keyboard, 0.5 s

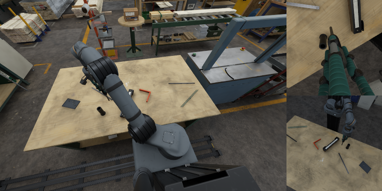R -306 571 447, 1 100 -2, 95 0 30, 31. Base. Camera 858, 0 83 56, 100 0 0

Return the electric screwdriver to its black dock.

> a68 r11 s65 x31
